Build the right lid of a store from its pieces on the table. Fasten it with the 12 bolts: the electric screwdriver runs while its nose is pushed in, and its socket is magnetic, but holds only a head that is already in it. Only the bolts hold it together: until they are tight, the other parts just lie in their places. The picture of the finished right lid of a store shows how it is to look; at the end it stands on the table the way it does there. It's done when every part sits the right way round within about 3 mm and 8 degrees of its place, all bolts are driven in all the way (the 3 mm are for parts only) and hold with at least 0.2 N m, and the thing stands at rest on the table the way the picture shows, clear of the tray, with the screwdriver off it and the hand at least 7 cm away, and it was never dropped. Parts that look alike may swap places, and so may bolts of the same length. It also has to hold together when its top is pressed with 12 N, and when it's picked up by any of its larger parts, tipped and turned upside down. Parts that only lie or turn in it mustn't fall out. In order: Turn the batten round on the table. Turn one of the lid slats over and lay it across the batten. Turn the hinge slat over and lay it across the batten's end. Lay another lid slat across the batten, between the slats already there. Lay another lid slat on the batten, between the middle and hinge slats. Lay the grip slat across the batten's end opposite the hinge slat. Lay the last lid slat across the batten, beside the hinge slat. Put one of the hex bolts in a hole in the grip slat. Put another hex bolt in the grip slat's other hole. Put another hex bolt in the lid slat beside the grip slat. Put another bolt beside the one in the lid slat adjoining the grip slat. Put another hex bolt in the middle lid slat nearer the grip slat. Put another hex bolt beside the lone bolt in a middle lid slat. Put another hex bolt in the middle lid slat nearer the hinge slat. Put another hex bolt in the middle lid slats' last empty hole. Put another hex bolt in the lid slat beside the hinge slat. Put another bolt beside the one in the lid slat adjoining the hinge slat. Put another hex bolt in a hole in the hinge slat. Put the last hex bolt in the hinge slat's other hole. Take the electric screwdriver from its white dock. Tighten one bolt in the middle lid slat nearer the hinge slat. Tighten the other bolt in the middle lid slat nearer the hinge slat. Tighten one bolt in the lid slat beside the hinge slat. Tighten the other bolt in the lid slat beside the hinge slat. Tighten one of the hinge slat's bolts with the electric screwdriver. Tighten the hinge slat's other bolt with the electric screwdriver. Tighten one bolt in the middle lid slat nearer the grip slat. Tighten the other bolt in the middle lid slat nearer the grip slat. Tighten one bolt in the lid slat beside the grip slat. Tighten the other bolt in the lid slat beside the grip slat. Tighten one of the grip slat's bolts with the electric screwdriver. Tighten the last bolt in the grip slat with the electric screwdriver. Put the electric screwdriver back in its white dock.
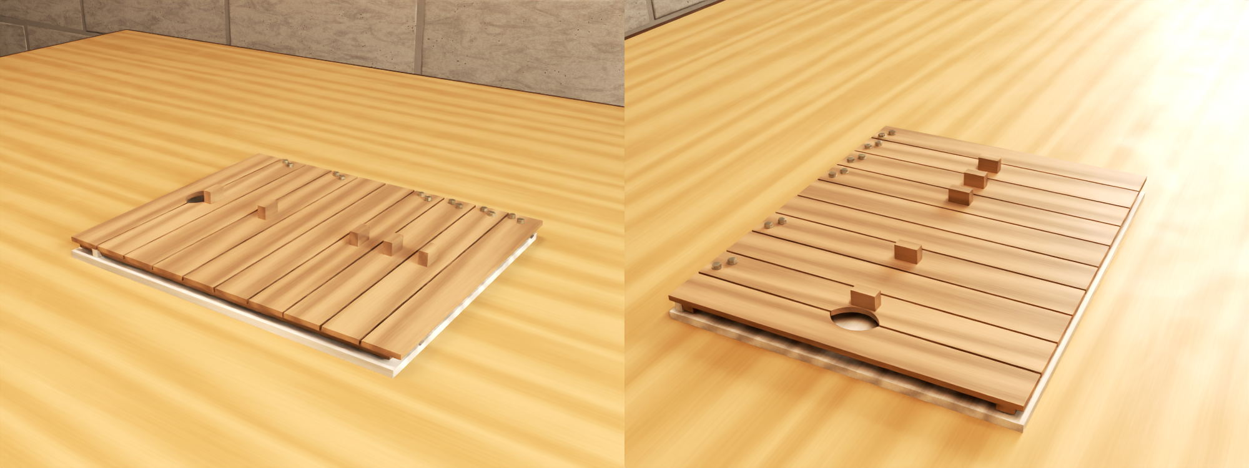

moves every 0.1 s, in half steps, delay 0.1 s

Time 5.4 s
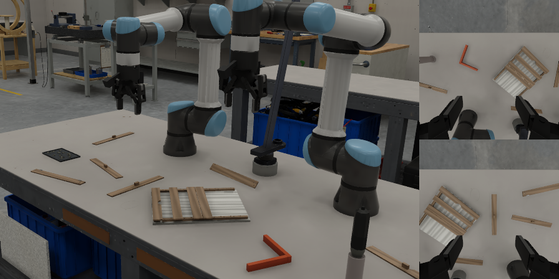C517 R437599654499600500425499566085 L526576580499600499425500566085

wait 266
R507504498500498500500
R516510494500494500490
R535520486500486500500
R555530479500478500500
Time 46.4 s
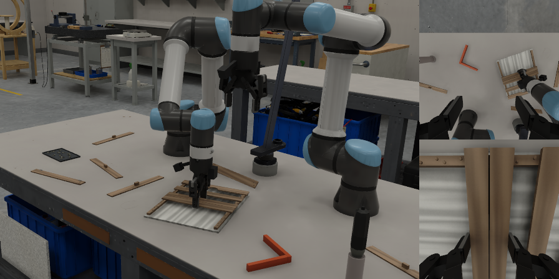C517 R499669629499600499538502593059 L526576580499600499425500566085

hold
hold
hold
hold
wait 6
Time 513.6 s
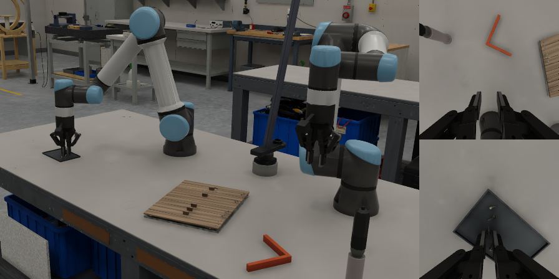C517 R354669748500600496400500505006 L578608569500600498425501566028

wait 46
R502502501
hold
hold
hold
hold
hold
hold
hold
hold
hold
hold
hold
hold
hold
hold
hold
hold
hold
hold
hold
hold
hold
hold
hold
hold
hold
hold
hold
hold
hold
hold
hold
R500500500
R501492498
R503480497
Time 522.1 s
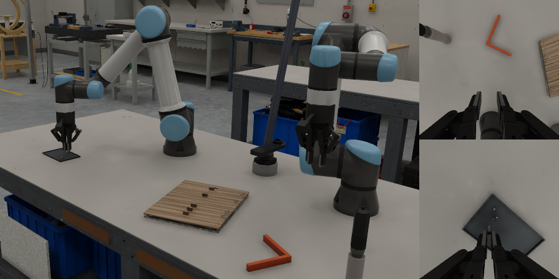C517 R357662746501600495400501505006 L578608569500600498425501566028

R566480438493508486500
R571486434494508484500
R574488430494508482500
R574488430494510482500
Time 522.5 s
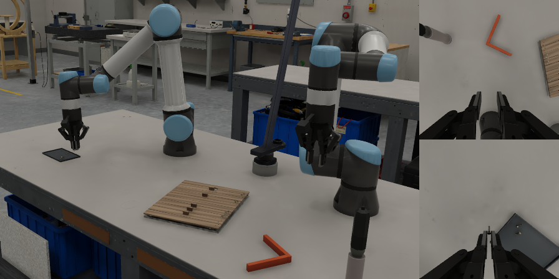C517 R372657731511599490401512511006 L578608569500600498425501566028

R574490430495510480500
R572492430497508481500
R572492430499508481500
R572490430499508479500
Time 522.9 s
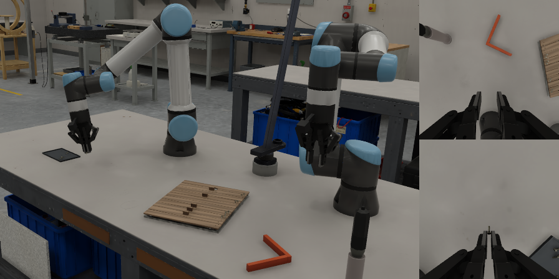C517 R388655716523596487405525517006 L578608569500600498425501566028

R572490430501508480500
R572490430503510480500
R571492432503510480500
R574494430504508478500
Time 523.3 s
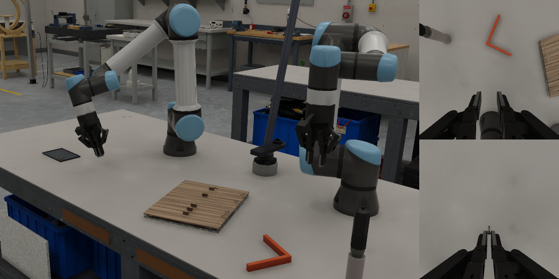C517 R402653703533593486410536523006 L578608569500600498425501566028

R572494430506508479500
R570494429507508479500
R571496432509508480500
R574496430511508480500
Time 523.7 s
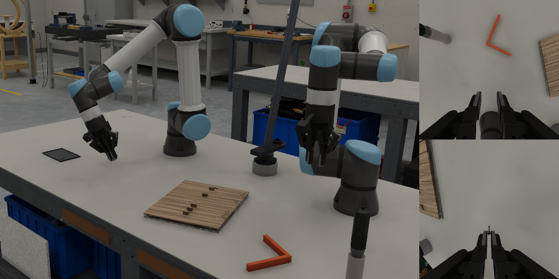C517 R419652686547588489418548532006 L578608569500600498425501566028

R574496428513510481500
R572498430513510481500
R571498432513508481500
R572496430515508481500
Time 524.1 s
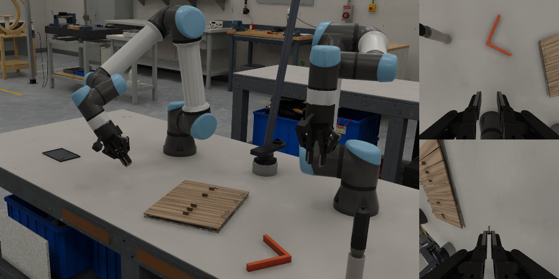C517 R433651672556582494426554541006 L578608569500600498425501566028

R572498430517508482500
R571500432519506484500
R571500432519506484500
R571500432521508485500
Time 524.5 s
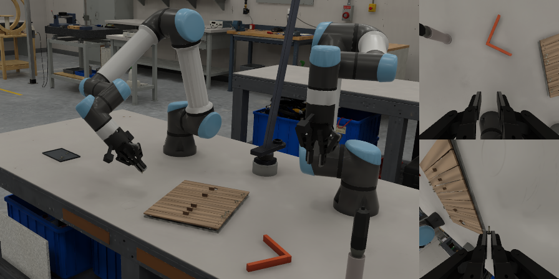C517 R449650657566575501435556552006 L578608569500600498425501566028

R572500430522508485500
R570500429524506488500
R570502429524506488500
R572504430526506488500
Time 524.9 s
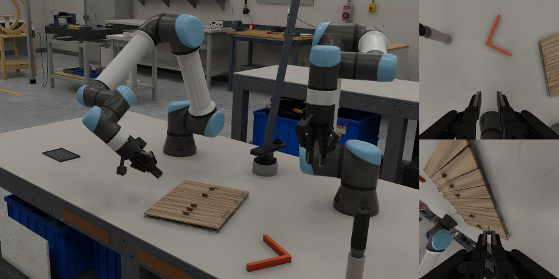C517 R466650640574567511444551565006 L578608569500600498425501566028

R571502432526504488500
R572502430525504490500
R572504430527504492500
R574506430529504493500
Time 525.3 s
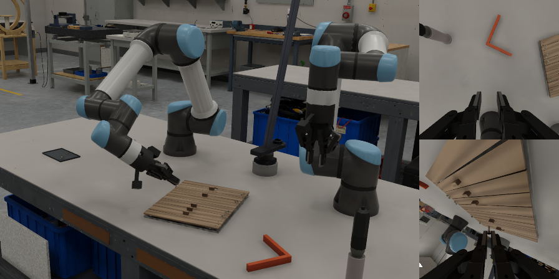C517 R480650627578559520449542575006 L578608569500600498425501566028

R573506434531504493500
R573506434531504493500
R571508432530504495500
R571508432532502498500
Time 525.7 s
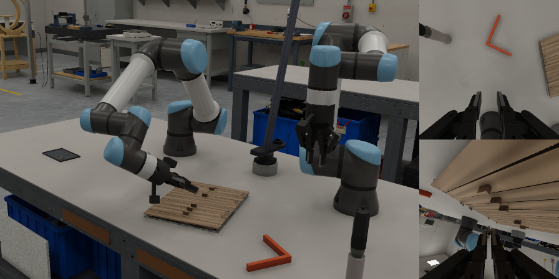C517 R496651613581551531452526584006 L578608569500600498425501566028

R567510433531502500500
R562514437527502499500
R550522451523502498500
R533530467517502498500
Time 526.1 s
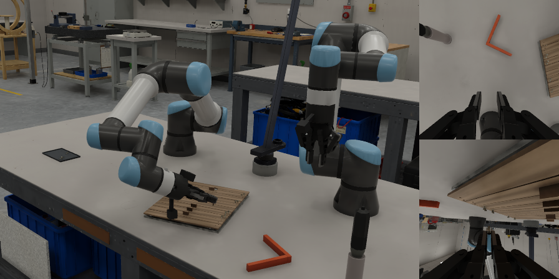C517 R512653597581542541453504588006 L578608569500600498425501566028

R517532484
R505530495503500497500
R499522498
R498512499
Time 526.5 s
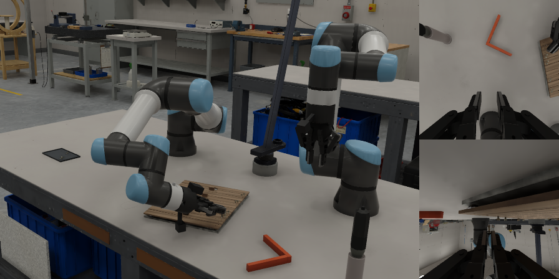C517 R515660594581539543453500588006 L578608569500600498425501566028

hold
hold
hold
hold
hold
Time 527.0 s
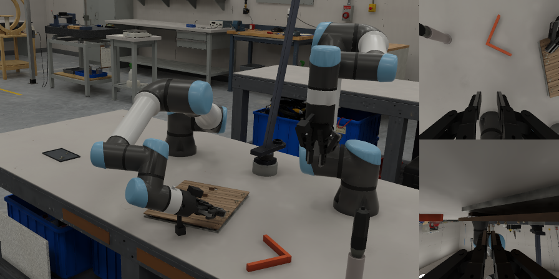C517 R515660594582539543454500589006 L578608569500600498425501566028

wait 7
R500502500
hold
R500500500
hold
hold
hold
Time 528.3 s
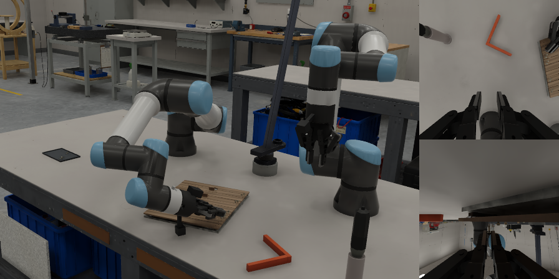C517 R515661594582539543453500589006 L578608569500600498425501566028

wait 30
R500502500
R500504500
R499506498
hold
R500502500
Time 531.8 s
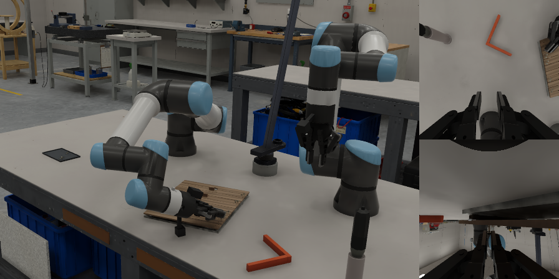C517 R515661593582539543453500589006 L578608569500600498425501566028

R500502500
hold
hold
R500502500
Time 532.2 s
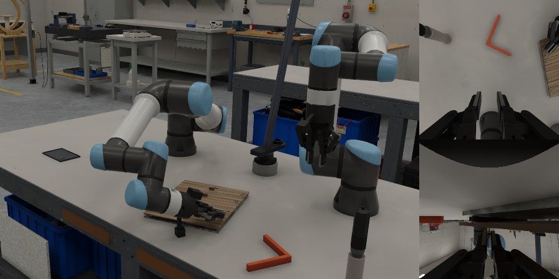C517 R515662593582539543453500589006 L578608569500600498425501566028

hold
hold
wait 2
R502502501
hold
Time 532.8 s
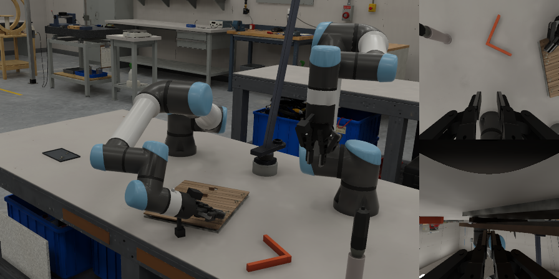C517 R515662593582539543453500589006 L578608569500600498425501566028

hold
hold
R499500502
R499502502
hold
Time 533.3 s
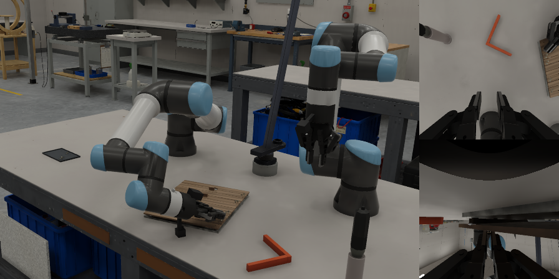C517 R515662594582539543453500589006 L578608569500600498425501566028

hold
R499500498
hold
R498502499
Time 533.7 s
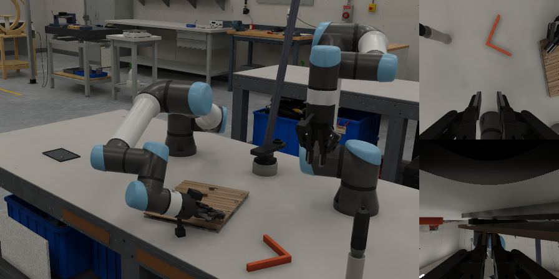C517 R515663593582539543453500589006 L578608569500600498425501566028

hold
hold
R500502500
hold
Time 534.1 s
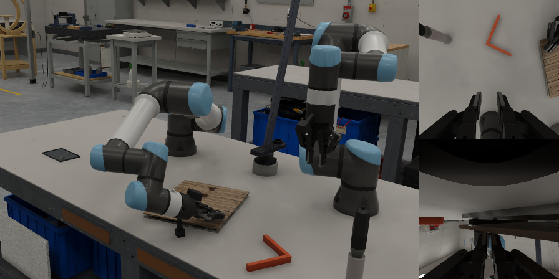C517 R515663593582539543454500589006 L578608569500600498425501566028

hold
hold
hold
hold
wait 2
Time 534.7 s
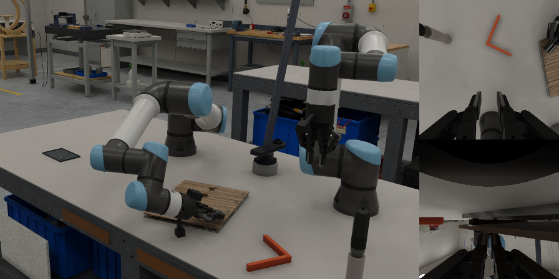C517 R515663593582539543453500589006 L578608569500600498425501566028

hold
hold
hold
hold
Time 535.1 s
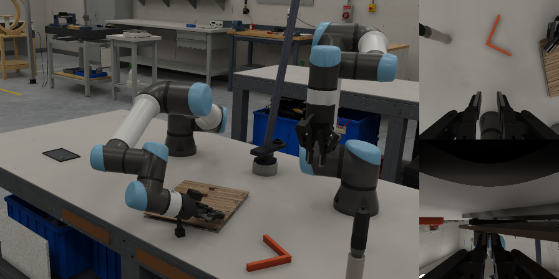C517 R515663593582539543453500589006 L578608569500600498425501566028

hold
R499502502
hold
hold
R501502498
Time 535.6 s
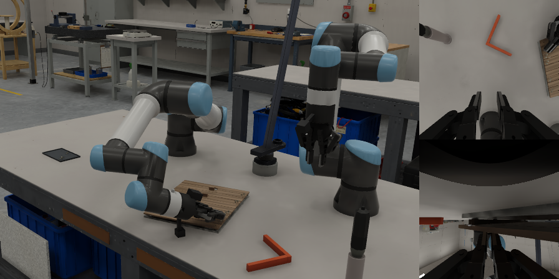C517 R515663593582539543454500589006 L578608569500600498425501566028

R502502499
hold
hold
R499500502
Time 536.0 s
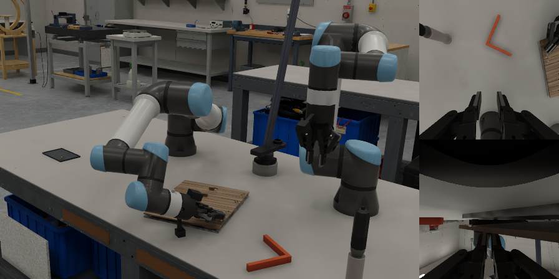C517 R515663593582539543453500589006 L578608569500600498425501566028

hold
R499500502
R500502500
R501502498
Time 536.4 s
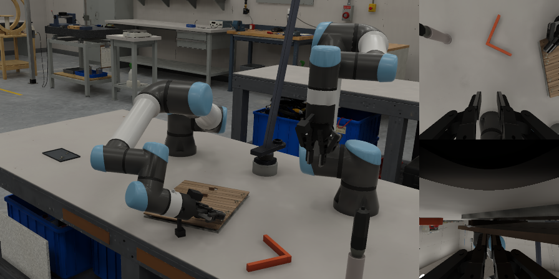C517 R515663594582539543453500589006 L578608569500600498425501566028

R502500499
R502500499
hold
R501502502
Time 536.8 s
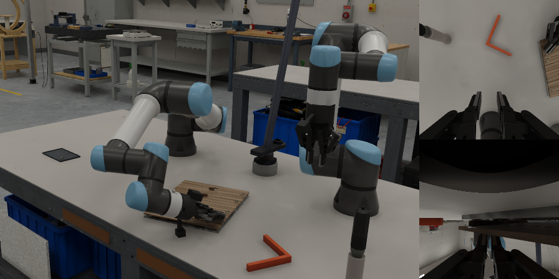C517 R515663593582539543453500588006 L578608569500600498425501566028

hold
hold
hold
R502502499
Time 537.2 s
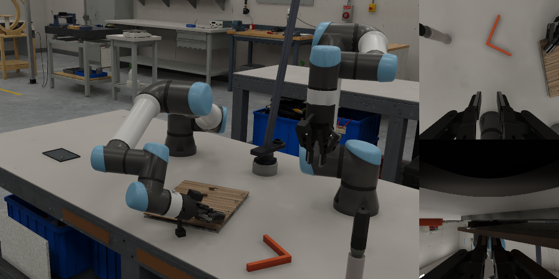C517 R515663594582539543453500588006 L578608569500600498425501566028

hold
hold
hold
R502502501
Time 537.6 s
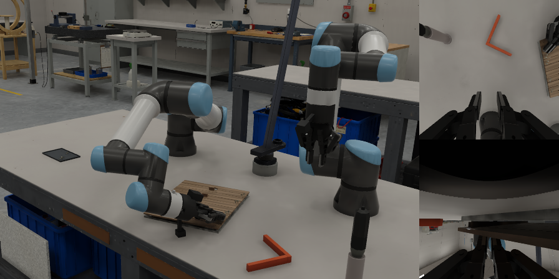C517 R515664594581539543453500588006 L578608569500600498425501566028

R500502500
hold
R498500499
hold
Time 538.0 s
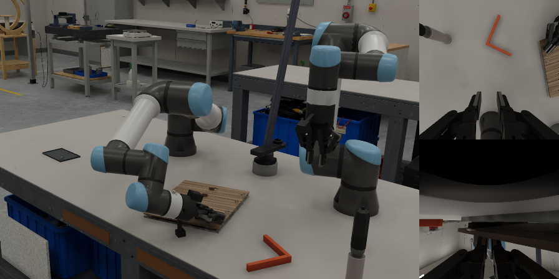C517 R515664594582539543453500588006 L578608569500600498425501566028

R500502500
hold
hold
hold
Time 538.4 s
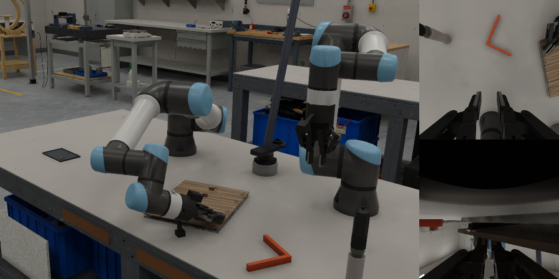C517 R515664594582539543453500589006 L578608569500600498425501566028

hold
hold
hold
hold
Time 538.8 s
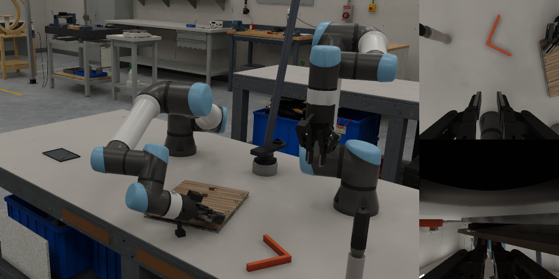C517 R515664594582539543453500589006 L578608569500600498425501566028

hold
hold
hold
hold
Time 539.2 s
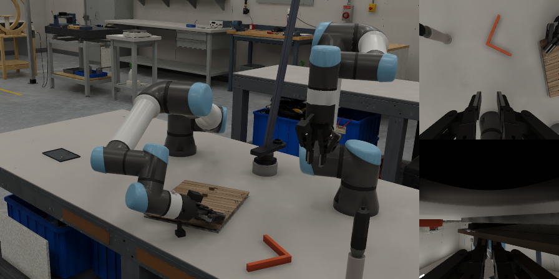C517 R515664594582539543453500589006 L578608569500600498425501566028

hold
hold
hold
hold
